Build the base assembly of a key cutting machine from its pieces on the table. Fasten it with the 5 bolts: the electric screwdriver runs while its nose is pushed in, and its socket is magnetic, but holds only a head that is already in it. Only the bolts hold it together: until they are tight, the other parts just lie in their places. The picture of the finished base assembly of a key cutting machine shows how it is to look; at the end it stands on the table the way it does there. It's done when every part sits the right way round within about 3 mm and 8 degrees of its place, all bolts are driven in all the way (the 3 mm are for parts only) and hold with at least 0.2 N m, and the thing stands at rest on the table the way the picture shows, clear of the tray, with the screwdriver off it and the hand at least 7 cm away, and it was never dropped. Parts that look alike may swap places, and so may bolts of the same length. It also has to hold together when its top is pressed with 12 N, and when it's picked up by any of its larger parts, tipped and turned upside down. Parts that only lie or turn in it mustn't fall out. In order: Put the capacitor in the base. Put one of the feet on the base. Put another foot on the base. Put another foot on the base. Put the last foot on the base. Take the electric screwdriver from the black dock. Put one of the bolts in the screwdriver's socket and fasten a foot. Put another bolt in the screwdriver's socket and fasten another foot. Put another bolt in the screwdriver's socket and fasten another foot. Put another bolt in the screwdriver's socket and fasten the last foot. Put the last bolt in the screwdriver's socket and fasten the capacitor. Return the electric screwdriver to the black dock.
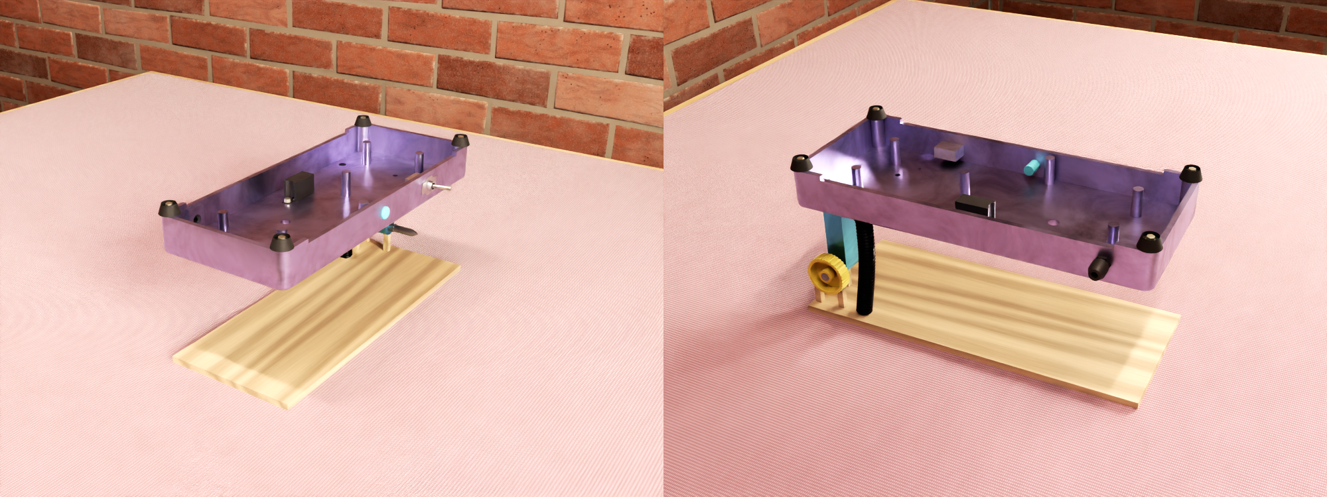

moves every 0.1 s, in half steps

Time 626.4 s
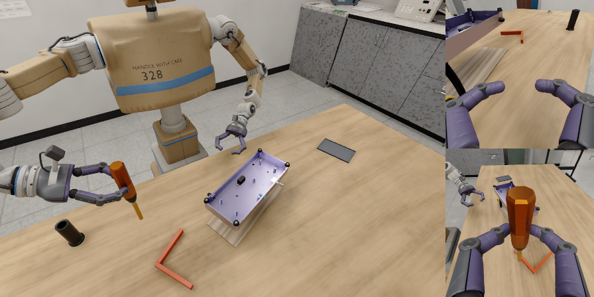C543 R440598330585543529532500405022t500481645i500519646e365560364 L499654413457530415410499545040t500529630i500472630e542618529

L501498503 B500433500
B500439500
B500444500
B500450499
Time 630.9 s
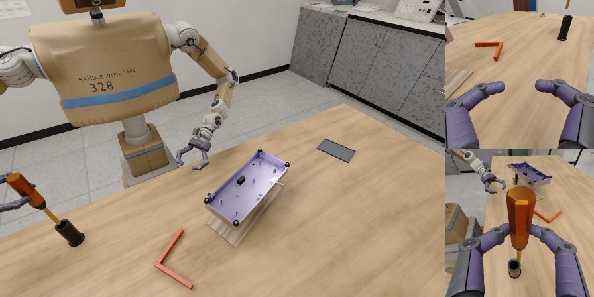C543 R378610335585543529532500405022t500481645i500519646e289571363 L464654394457530415411499545040t500529630i500472630e504619507

R486504518
R495500509
hold
hold
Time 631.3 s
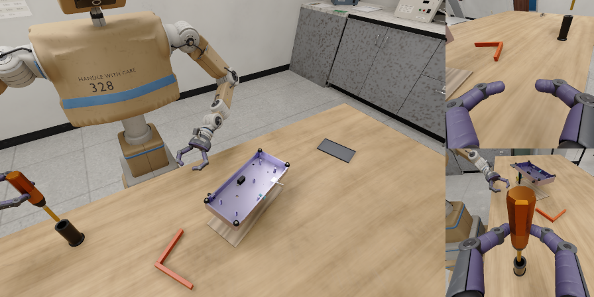C543 R376611337585543531534501406022t500481645i500519646e287571365 L464654394457530415411499545040t500529630i500472630e504619507

hold
hold
hold
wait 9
R501500503
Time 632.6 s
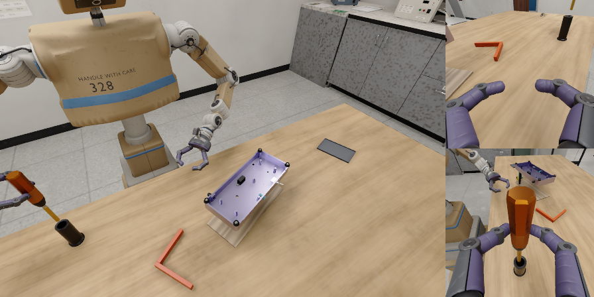C543 R376611337585543531534501406022t500481645i500519646e287571365 L464654394457530415411499545040t500529630i500472630e504619507

R502506501
R503516499
R502528501
R501540503
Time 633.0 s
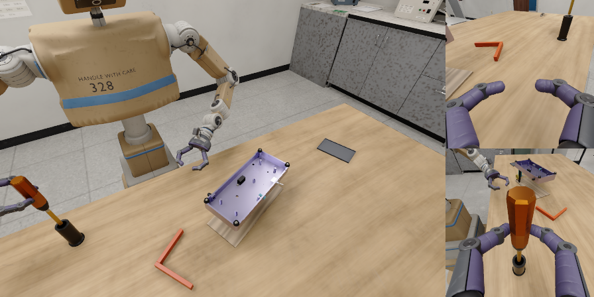C543 R376616337585543531534501406022t500481645i500519646e289572364 L464654394457530415411499545040t500529630i500472630e504619507

R501546503
R501552503
R499556504498502499500
R499560504
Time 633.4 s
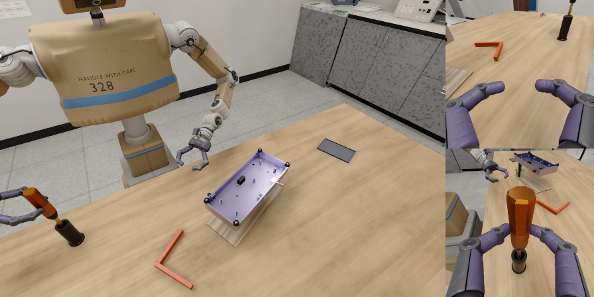C543 R376628337585542531534501406022t500481645i500519646e290576363 L464654394457530415411499545040t500529630i500472630e504619507

R499554504e513516492
R501538503
R501520503
hold
